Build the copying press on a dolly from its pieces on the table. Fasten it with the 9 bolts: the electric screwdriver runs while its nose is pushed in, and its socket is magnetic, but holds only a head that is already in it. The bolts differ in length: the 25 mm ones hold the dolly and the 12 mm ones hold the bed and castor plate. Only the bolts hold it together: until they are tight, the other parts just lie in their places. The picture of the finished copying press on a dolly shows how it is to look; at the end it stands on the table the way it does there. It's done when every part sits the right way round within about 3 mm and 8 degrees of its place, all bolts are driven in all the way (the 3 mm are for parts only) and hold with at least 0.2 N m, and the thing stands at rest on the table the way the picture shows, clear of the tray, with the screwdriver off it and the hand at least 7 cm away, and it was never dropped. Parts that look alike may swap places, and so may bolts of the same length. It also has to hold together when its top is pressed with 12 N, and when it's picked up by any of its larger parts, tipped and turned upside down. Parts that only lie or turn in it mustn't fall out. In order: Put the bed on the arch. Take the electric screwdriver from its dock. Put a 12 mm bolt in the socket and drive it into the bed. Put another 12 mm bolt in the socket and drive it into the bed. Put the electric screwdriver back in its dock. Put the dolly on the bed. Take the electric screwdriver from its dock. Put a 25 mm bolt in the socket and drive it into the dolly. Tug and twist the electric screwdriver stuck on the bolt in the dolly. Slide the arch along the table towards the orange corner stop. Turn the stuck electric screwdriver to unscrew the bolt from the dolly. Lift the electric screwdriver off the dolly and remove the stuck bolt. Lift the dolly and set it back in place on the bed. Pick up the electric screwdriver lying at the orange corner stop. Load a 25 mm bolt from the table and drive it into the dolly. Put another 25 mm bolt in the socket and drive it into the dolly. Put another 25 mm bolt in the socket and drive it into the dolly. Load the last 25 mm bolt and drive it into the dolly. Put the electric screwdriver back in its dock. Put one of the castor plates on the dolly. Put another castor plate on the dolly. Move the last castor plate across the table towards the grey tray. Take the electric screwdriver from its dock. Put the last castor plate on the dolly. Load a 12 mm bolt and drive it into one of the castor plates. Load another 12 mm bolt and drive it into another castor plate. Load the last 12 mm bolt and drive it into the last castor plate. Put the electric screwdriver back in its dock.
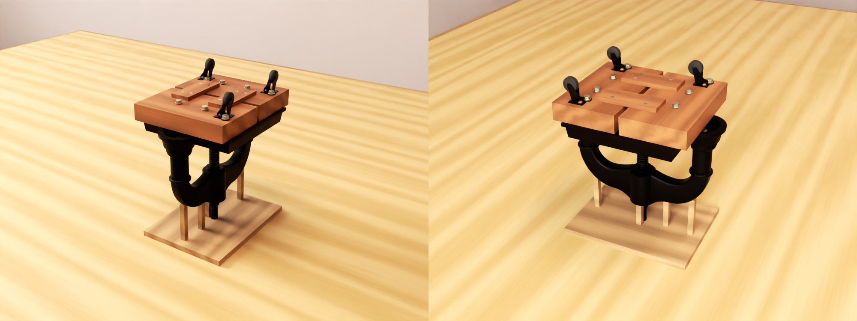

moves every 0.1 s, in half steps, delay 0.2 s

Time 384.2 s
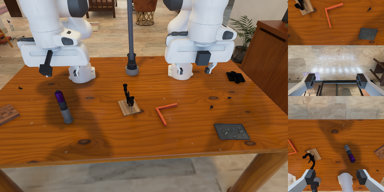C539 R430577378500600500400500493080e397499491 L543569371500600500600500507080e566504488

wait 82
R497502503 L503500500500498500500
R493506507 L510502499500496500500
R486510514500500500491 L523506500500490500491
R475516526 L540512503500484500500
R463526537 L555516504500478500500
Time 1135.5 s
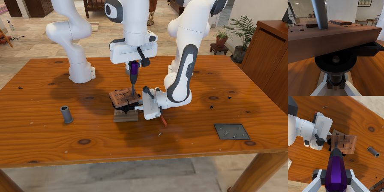C539 R490587412493600502412495452032e409502488 L490647416402519494494501600012e563526458

R500498508486500500500 L497502500
R499498507486500497500
R497500509486498497500
R494500509487498496500
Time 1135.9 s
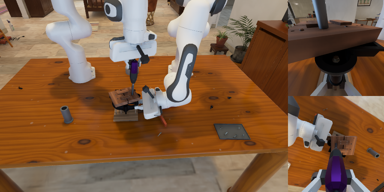C539 R490587414494600497412494453032e408501492 L490647416402519494494502600012e563526458

R492500509489498494500
R492500506491498494500
R492500506491498494500
R490502504493498493500
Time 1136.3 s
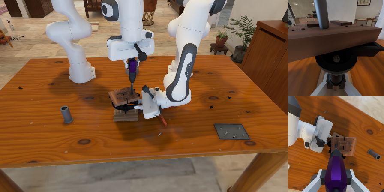C539 R488587415499600492412496452032e405499497 L490646416402519494494503600012e562526458

R489502503496500493500
R489502500497500492500
R490502499
R493502501499500496500
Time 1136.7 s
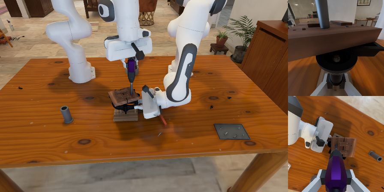C539 R487587415504600491413499452032e403499499 L489646416402519494495503600012e562526458

hold
hold
hold
hold
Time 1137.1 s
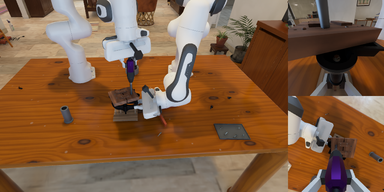C539 R486587415505599491413500452032e403499500 L489646416402519494495503600012e562526458

hold
hold
hold
hold
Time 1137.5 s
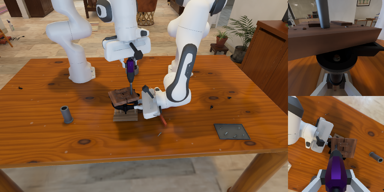C539 R486587415505599491413500452032e403499500 L489646416402519494495503600012e562526458

hold
hold
hold
hold
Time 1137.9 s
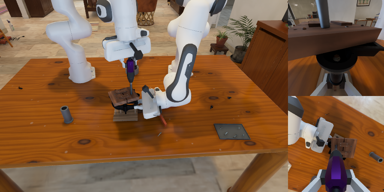C539 R486587415505599491413500452032e403499500 L489646416402519494495503600012e562526458

hold
hold
hold
hold
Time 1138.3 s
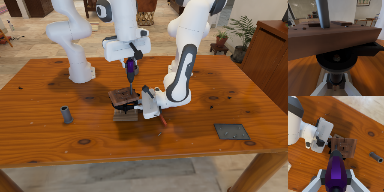C539 R486587415505599490413500452032e403499500 L489646416402519494495503600012e562526458

hold
hold
hold
hold
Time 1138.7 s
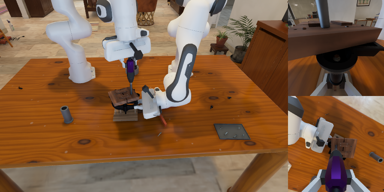C539 R486587415505599491413500452032e403499500 L489646416402519494495503600012e562526458

hold
hold
hold
hold
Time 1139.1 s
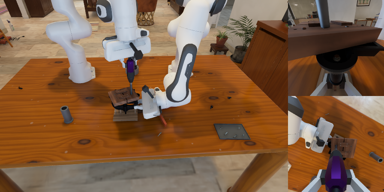C539 R486587415505599491413500452032e403499500 L489646416402519494495503600012e562526458

hold
hold
hold
hold
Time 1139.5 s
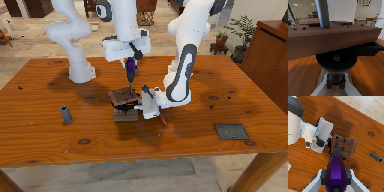C539 R486587415505599491413500452032e403499500 L489646416402519494495503600012e562526458

hold
hold
hold
hold
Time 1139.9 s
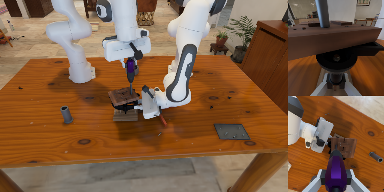C539 R486587415505599491413500452032e403499500 L489646416402519494495503600012e562526458

hold
hold
hold
hold
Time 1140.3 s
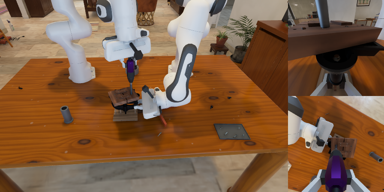C539 R486587415505599491413500452032e403499500 L489646416402519494495503600012e562526458

hold
hold
hold
hold
